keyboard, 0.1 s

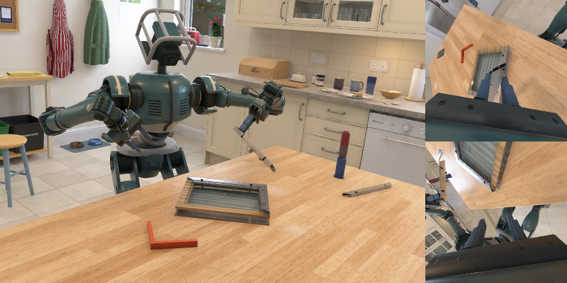R -209 410 1349, 51 65 56, -60 74 -31, 46. L 143 383 1525, -55 70 -47, 10 61 79, 23. Base. Camera 614, 2 28 96, 100 -7 0

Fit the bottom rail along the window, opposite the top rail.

R> d9 r2 s3 i3 e2 l2 L> a14 r1 s9 k2 j3 x23
